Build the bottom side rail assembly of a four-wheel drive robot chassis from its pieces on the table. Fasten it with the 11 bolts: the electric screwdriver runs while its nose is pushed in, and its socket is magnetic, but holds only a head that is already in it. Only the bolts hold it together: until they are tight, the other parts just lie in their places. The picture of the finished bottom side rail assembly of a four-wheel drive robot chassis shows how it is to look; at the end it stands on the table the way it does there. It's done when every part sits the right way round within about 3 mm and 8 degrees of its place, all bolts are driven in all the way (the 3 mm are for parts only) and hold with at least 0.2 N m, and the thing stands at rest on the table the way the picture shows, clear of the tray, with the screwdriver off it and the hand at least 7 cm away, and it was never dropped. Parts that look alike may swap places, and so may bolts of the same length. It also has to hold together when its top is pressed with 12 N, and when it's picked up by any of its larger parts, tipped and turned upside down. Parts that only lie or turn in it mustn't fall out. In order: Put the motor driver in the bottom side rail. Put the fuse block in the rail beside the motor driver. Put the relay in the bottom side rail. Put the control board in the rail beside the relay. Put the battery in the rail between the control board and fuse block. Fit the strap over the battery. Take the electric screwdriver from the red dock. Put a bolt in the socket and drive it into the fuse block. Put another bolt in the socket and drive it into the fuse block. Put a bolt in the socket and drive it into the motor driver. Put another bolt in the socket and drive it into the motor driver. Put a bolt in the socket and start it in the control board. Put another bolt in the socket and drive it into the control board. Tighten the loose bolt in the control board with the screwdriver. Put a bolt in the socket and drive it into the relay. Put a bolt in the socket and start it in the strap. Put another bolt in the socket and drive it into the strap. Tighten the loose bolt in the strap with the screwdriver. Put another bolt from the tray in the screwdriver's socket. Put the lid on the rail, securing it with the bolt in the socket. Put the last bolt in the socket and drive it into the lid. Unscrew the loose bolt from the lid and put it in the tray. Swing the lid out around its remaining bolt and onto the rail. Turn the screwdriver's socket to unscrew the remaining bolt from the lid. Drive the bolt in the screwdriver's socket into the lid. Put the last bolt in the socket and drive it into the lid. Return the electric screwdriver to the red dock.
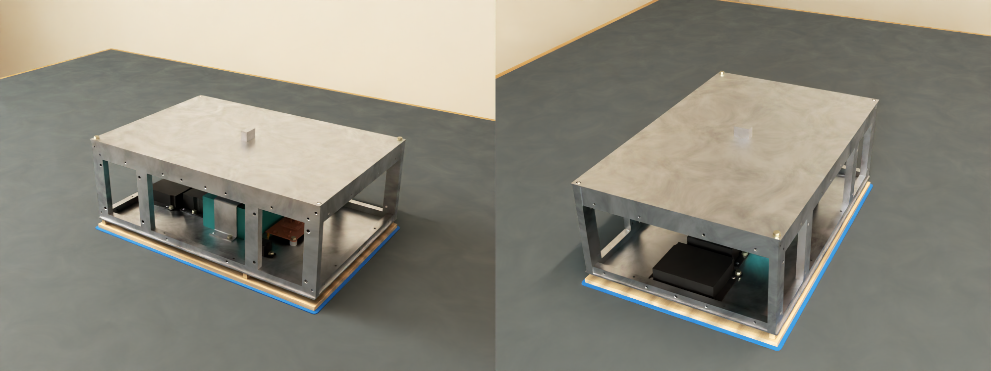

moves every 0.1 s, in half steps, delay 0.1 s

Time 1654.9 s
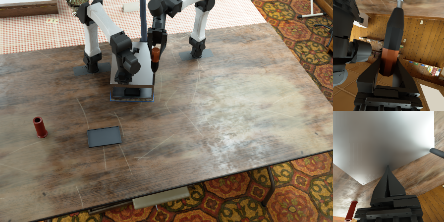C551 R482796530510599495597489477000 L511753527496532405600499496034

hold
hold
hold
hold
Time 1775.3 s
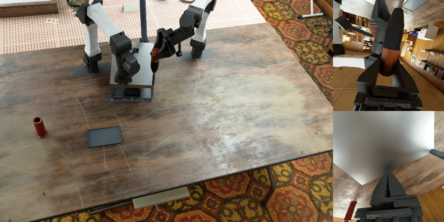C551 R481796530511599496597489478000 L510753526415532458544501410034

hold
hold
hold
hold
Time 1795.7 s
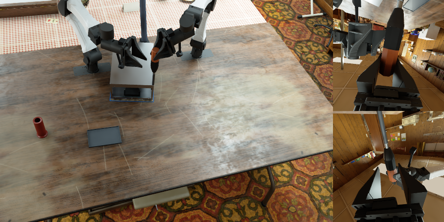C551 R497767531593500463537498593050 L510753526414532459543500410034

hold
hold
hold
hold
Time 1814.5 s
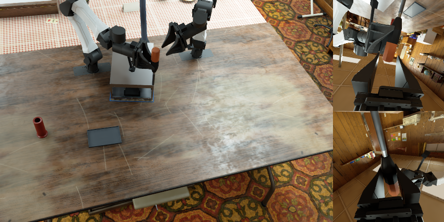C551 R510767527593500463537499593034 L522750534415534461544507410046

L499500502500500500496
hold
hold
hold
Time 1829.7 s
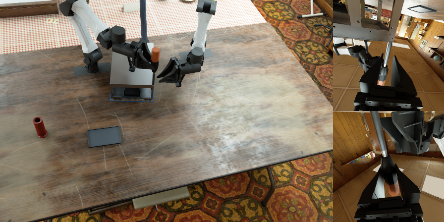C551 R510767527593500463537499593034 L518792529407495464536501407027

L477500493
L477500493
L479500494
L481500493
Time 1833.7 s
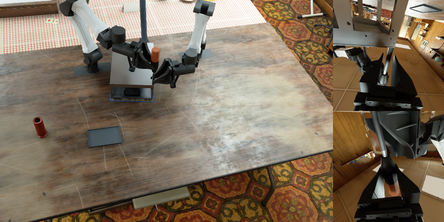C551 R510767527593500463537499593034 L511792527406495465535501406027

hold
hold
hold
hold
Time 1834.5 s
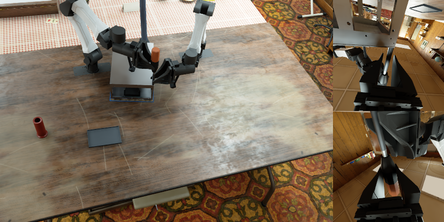C551 R510767527593500463537499593034 L511792527406495465535501406027

hold
hold
hold
hold
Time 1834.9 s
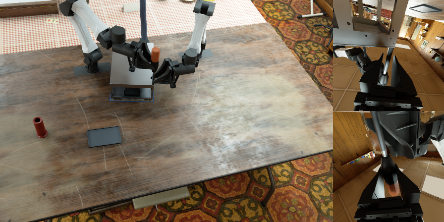C551 R510767527593500463537499593034 L511792527406495465535501406027

hold
hold
hold
hold
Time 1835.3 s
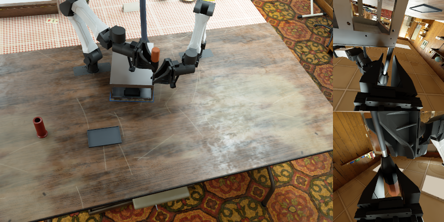C551 R510767527593500463537499593034 L511792527406495465535501406027

hold
hold
L498502499
L496502498500500500473
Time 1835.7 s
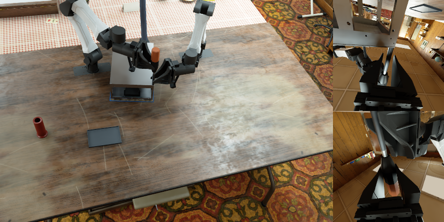C551 R510767527593500463537499593034 L511792527406495465535501406027

hold
hold
hold
hold
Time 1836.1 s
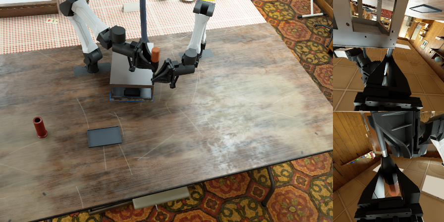C551 R510767527593500463537499593034 L510792527406496465535501406010

hold
hold
hold
hold
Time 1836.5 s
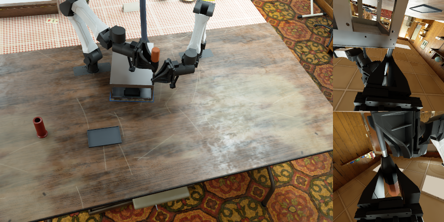C551 R510767527593500463537499593034 L510792527406496465535501406009

hold
hold
hold
hold
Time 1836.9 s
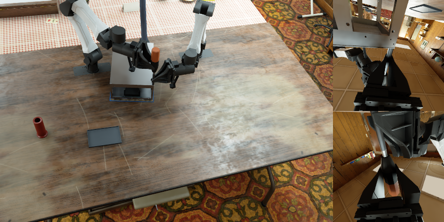C551 R510767527593500463537499593034 L510792527406496465535501406009

R504460500489500486500
R504454500488500485500
R504446497485500481500
R504434497483498480500
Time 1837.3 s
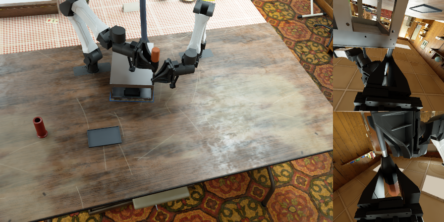C551 R510767527593500462538499593034 L510792527406495465535501406009

R505422498480498477500
R507412499478498473500
R507404499475498470500
R505402498473498469500 L500500500500498500500
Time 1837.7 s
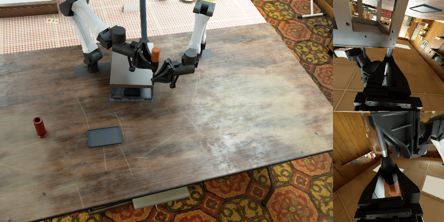C551 R510767527593500462538499593034 L510792527406495465535501406009

L501502498500496500500
L499502497500494500500
L499502497500492500500
R507402499 L499502497500490500500
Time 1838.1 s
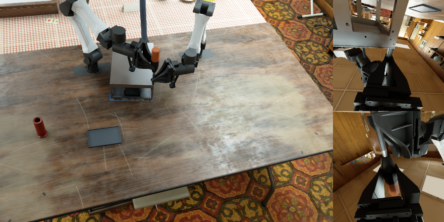C551 R510767527593500462538499593034 L510792527407495463537501407009

L500502496500490500500
L502502496500490500500
L499502497500490500500
L500502496500490500500
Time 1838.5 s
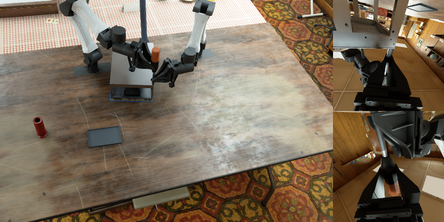C551 R510767527593500462538499593034 L510792527409495458542501409009

L500502496499492497500
L499502497499492497500
L499502497500492500500
L499502497500494500500
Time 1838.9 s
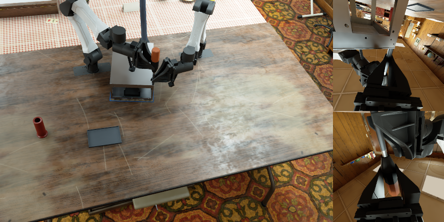C551 R510767527593500462538499593034 L510792527411495454546501411011

hold
hold
hold
hold
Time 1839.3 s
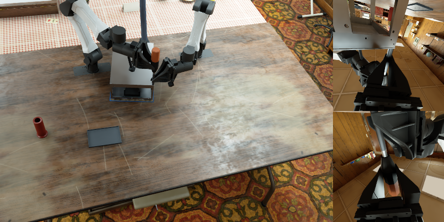C551 R510767527593500462538499593034 L510792527412495453547501412010

hold
hold
hold
hold
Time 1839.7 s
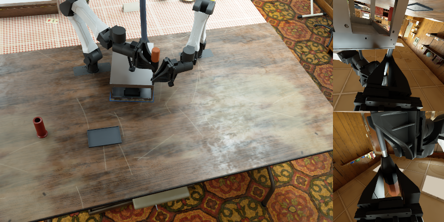C551 R510767527593500462538499593034 L510792527412495453547501412010

hold
hold
hold
hold
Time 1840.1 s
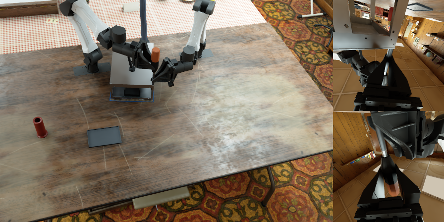C551 R510767527593500462538499593034 L510792527412495453547501412010

hold
hold
hold
hold
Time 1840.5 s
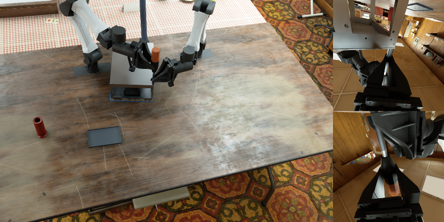C551 R510767527593500462538499593034 L510792527412495453547501412010

hold
hold
hold
hold
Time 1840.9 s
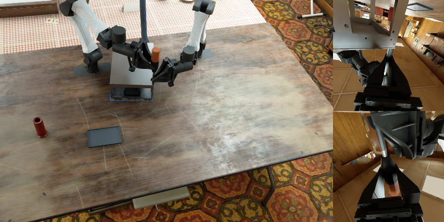C551 R510767527593500462538499593034 L510792527412495453547501412010

hold
hold
hold
hold
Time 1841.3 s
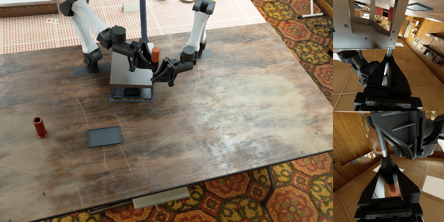C551 R510767527593500462538499593034 L510792527412495453547501412010

hold
hold
hold
hold
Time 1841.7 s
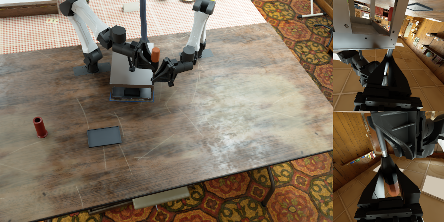C551 R510767527593500462538499593034 L510792527412495453547501412010

hold
hold
hold
hold
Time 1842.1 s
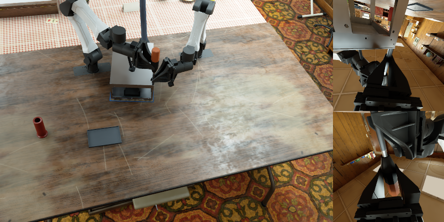C551 R510767527593500462538499593034 L510792527412495453547501412010

hold
hold
hold
hold
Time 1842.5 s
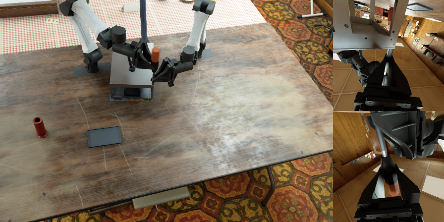C551 R510767527593500462538499593034 L510792527412495453547501412010

hold
hold
hold
hold
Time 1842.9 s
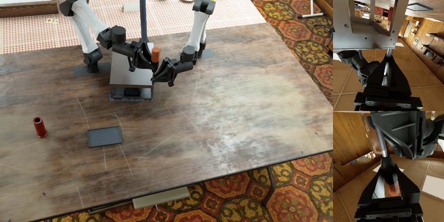C551 R510767527593500462538499593034 L510792527412495453547501412010

hold
hold
hold
hold
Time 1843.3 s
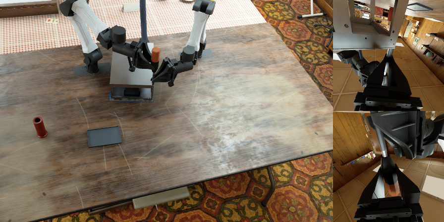C551 R510767527593500462538499593034 L510792527412495453547501412010

hold
hold
hold
hold
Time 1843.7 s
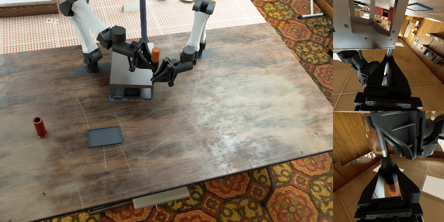C551 R510767527593500462538499593034 L510792527412495453547501412010

hold
hold
hold
L499502497498494499500
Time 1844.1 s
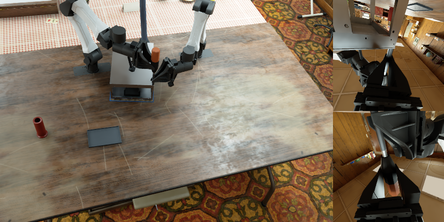C551 R510767527593500462538499593034 L510792527412495453547501412010

L499502497498490499500
L499502497499488497500
L499502497501488498500
L499502497501486498500
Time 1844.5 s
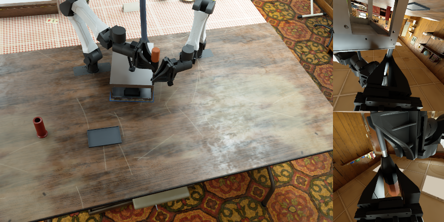C551 R510767527593500462538499593034 L510792527414495449551501414011

L500502496498486499500
L500504496498486499500
L500504496499484497500
L500504496499484497500
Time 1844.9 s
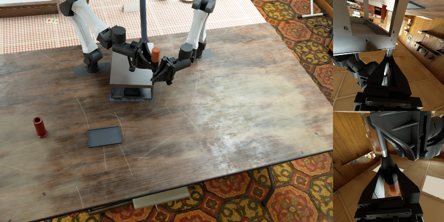C551 R510767527593500462538499593034 L510792527419495442558501418010

L499504497499486497500
L499504497499490497500
L499504497497492496500
L498504499497496496500
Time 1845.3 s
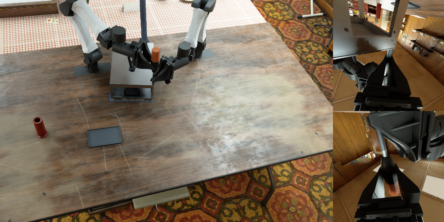C551 R510767527593500462538499593034 L510792527423495436564501423010

hold
hold
hold
hold
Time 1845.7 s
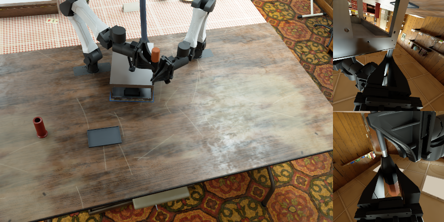C551 R510767527593500462538499593034 L510792527424495435565501424009

hold
hold
L498504499
hold
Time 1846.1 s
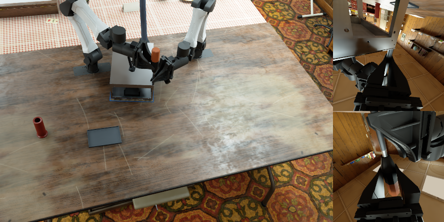C551 R510767527593500462538499593034 L510792527424495435565501424009

hold
hold
hold
hold
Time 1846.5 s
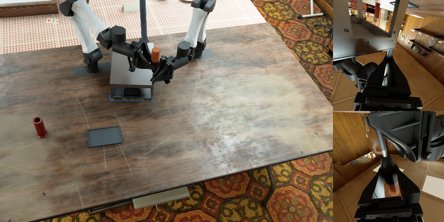C551 R510767527593500462538499593034 L510792527424495435565501424009

hold
hold
hold
hold
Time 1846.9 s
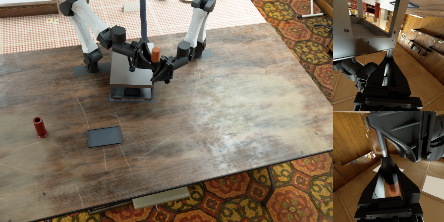C551 R510767527593500462538499593034 L510792527424495435565501424009

hold
hold
hold
hold
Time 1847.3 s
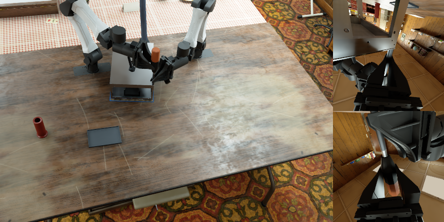C551 R510767527593500463537499593034 L510792527424495435565501424009

hold
hold
hold
hold
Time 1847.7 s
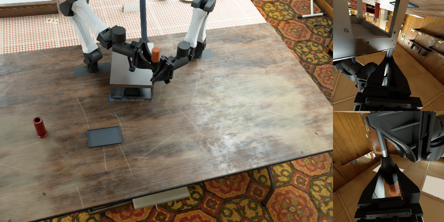C551 R510767527593500463537499593034 L510792527424495435565501424009

hold
hold
hold
hold
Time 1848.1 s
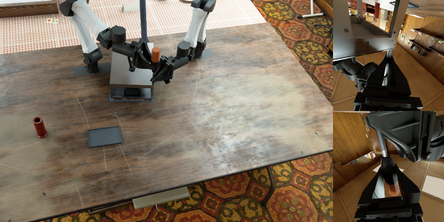C551 R510767527593500463537499593034 L510792527425495435565501424009

hold
hold
hold
hold
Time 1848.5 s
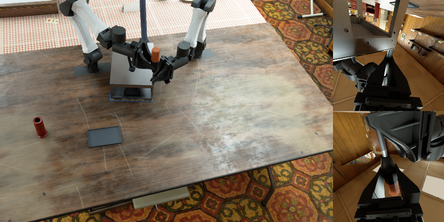C551 R510767527593500463537499593034 L510792527425495435565501424009

hold
hold
hold
hold
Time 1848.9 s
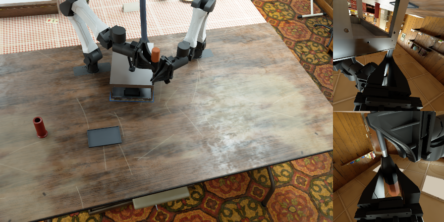C551 R510767527593500463537499593034 L510792527425495435565501424009

hold
hold
hold
hold
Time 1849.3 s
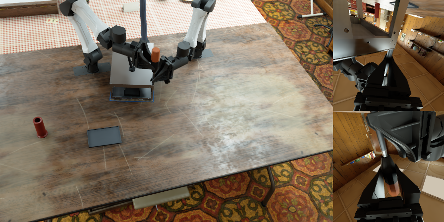C551 R510767527593500463537499593034 L510792527425495435566501424009

hold
hold
hold
hold
